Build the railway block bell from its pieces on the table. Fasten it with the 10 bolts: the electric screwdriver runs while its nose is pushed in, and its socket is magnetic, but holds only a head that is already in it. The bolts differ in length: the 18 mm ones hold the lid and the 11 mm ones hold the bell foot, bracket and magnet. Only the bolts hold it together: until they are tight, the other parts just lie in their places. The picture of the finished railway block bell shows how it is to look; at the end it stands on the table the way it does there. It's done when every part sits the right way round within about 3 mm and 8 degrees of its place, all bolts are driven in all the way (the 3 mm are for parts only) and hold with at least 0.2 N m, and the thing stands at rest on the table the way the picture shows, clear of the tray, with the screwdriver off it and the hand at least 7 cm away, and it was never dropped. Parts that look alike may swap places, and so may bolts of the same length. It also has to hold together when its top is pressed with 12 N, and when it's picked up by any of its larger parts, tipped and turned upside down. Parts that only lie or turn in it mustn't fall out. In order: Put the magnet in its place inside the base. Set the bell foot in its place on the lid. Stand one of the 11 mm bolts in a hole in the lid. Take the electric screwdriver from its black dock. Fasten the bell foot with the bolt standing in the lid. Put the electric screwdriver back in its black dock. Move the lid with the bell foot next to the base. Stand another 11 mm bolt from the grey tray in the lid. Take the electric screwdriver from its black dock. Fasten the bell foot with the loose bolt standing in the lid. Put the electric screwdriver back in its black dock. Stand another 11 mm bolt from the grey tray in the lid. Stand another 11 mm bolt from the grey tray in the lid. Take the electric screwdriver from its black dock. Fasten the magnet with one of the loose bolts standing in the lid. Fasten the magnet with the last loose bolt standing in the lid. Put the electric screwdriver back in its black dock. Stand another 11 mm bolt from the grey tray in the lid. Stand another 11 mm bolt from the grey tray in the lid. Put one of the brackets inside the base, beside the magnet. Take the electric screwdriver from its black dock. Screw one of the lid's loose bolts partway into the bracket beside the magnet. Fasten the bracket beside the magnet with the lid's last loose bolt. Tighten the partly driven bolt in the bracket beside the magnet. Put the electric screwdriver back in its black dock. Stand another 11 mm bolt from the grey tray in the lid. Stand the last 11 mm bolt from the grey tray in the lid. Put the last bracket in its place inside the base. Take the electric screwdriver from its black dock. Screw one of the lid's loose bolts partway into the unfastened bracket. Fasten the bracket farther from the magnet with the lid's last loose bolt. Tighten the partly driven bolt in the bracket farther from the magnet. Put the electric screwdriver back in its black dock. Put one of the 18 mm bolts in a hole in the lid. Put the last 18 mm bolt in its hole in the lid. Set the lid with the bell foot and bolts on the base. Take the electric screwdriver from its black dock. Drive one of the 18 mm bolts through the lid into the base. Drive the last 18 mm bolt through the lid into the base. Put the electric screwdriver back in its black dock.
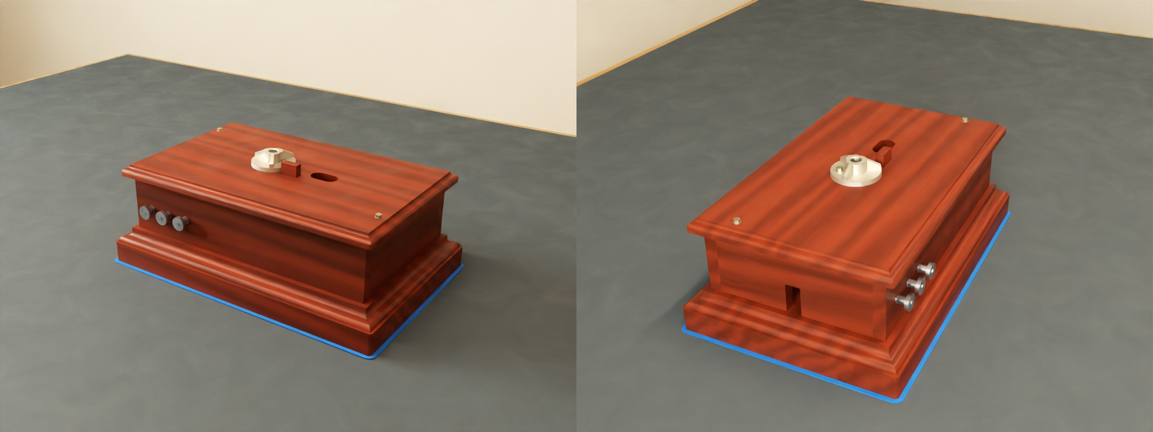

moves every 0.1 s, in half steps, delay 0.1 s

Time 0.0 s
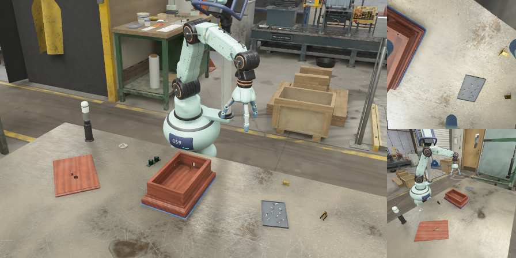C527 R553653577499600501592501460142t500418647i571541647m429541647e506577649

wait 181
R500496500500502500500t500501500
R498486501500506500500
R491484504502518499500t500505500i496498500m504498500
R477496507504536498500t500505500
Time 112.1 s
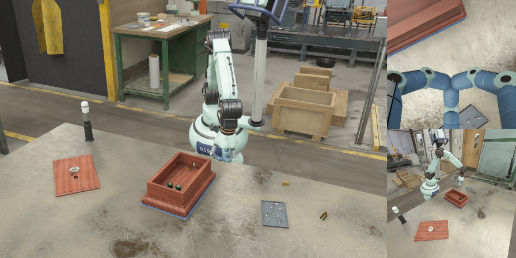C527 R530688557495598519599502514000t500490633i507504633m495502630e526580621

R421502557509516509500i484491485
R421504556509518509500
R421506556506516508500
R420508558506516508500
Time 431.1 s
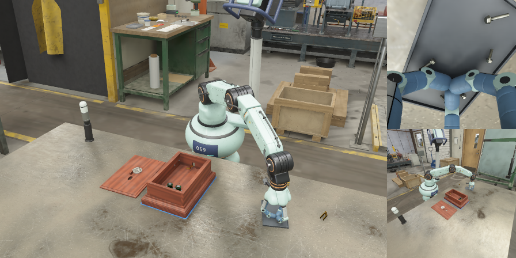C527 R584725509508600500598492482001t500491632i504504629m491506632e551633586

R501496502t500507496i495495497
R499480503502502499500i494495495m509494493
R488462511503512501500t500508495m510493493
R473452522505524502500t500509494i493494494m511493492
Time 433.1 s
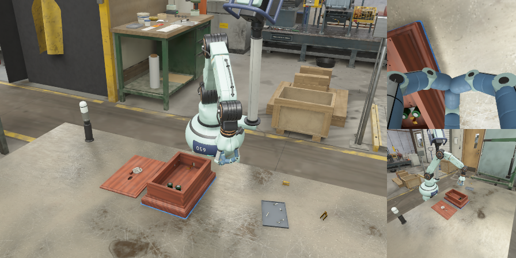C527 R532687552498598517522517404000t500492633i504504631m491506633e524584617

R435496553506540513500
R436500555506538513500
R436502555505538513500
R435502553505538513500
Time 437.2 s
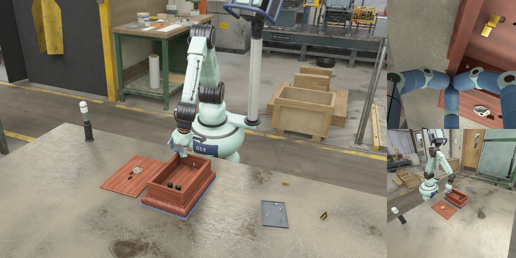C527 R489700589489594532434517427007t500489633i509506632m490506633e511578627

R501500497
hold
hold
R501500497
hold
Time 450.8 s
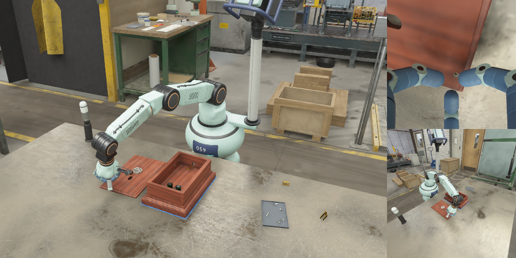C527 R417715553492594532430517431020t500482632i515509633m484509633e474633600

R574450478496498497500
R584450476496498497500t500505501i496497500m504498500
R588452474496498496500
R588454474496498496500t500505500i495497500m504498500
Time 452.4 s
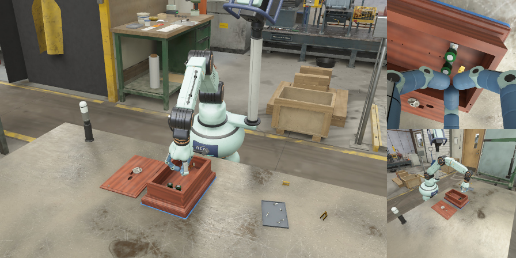C527 R497687531498599517436512424006t500489632i509505632m490505632e513599602

R601506474494498496500
R597510474493498495500
R601516474495496494500
R601520474496496496500
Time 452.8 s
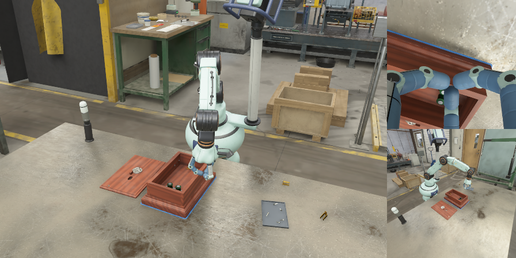C527 R519689525500599512438510422006t500489632i509505632m490505632e521601600

R600522472494498496500
R599522470494498496500
R599524470494498496500
R597530471494498496500
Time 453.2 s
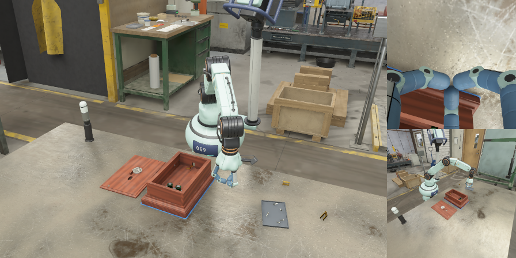C527 R541693518502600509440508420006t500489632i510505632m490505632e531607595

R597532474494498496500
R596534476494498496500
R591536476494498496500
R588540476494498496500
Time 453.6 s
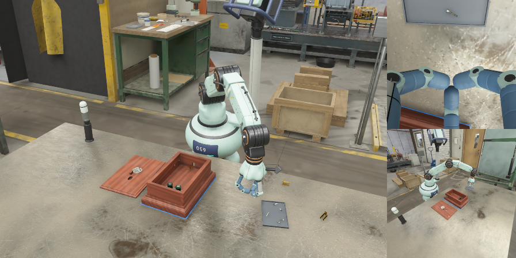C527 R563701512504600504442506419006t500489632i510505632m490505632e541617590

R583540478494498496500
R580540480494498496500
R563536484
R546532486496498497500
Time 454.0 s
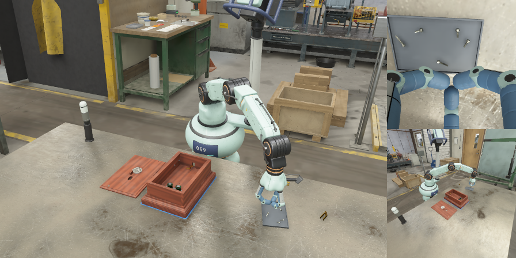C527 R581709507506600501443504418006t500489632i510505632m490505632e551630587

R529528490
R513524495
R504514500497500499500
R500504500
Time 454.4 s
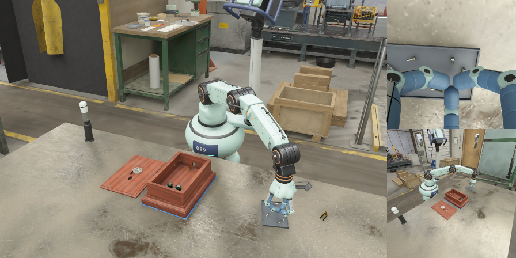C527 R586715506506600500443503418006t500489632i510505632m490505632e553634586

hold
hold
hold
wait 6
R504506498500498500500
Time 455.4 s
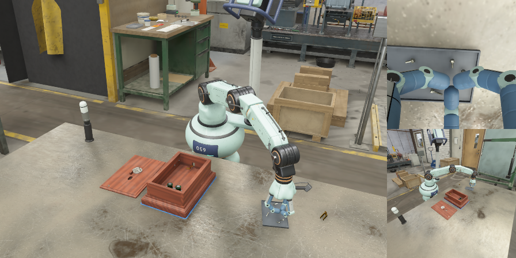C527 R586715506507600499443503418006t500489632i510505632m490505632e553634586

R510520497500496500500
R514528497500494500500
R516528496500494500500
R513524498500496500500
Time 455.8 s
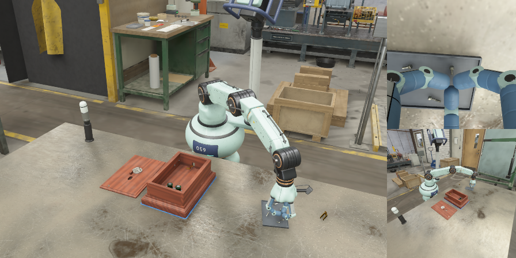C527 R588720505507600499446503416006t500489632i510505632m490505632e555640585

R507520501
R503514501500498500500
hold
hold
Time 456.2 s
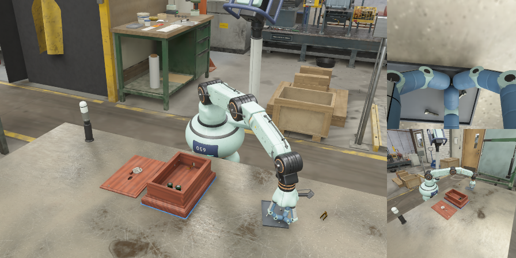C527 R590724505507600500448503415006t500489632i510505632m490505632e555643585

hold
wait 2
R500502500
R500506500
R500512500
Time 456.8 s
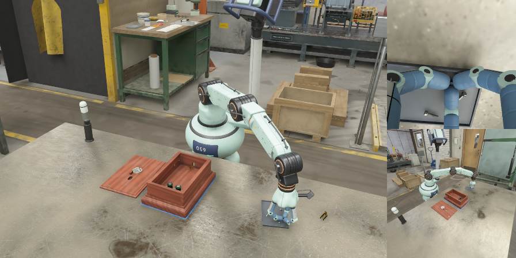C527 R590724505507600499448503415005t500489632i510505632m491505631e555643585

R500514500
Rm498501503
Rm497502505
Ri501501501m496503505
R500510500m495503506
Rt500505500i496498501m500500504
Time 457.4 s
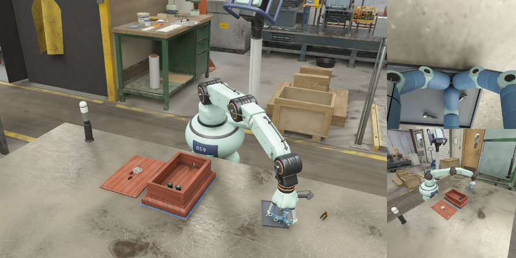C527 R590725505507600499448503415004t500489632i509505632m493504629e555643585

hold
Rt500499500i498499500m501500503
Rt500499499i501500499m502499503
Rt500499499
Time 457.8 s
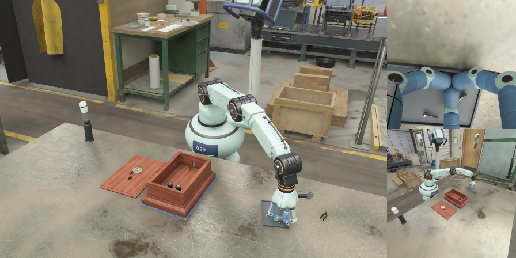C527 R589725505507600499448503415002t500489633i509505633m495502629e555643585

R503510501
Rt500502499i497499499m499501502
Rt500504498i494497497m501500500
hold
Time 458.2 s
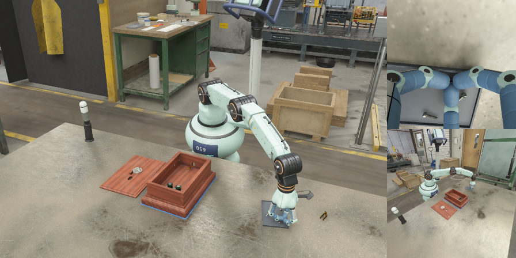C527 R590725505507600499448503415001t500490632i508505632m495502629e555643585

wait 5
R501508502
R501496502
R498482501500502500500t500503498
R480468501497510499500t500503498i495497497
R455462505497518499500t500504497i495497496m504498498
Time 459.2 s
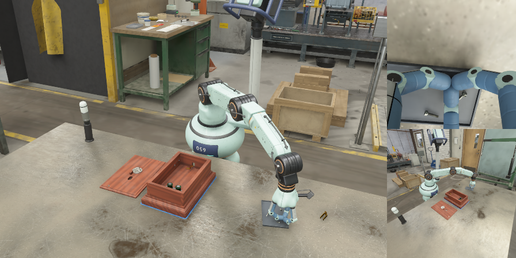C527 R588721505507600498445502416000t500490632i508504632m495503631e554638586

R433464509497524499500i494496495
R420470511496528497500t500505497i493496495m505498497
R413472515494530496500i492496494m505497496
R413474515495528498500t500506496m506497496
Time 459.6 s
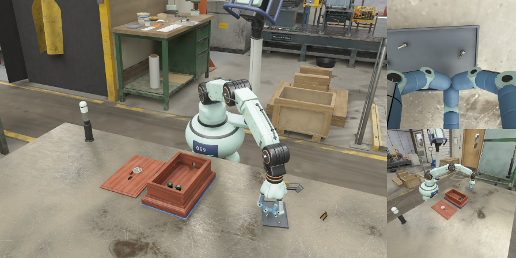C527 R574715507508600494431501427000t500490632i508504633m495502630e543620590

R411472515496530497500i491495493
R411474515496530496500t500507495i490495492m507496495
R413474515496530496500i490494492m508496495
R412476513496532496500t500508494i489494491m508495494
